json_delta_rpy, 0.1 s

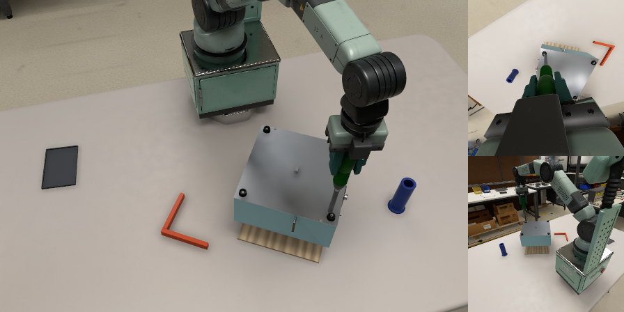R 597 69 387, 0 0 -100, -23 -97 0, 34. Camera 1046 -285 1085, -60 17 -78, 27 96 0

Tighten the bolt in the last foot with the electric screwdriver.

{"arm": {"position": {"x": 0.7, "y": 1.0, "z": -1.6}, "grip": 0.00}}
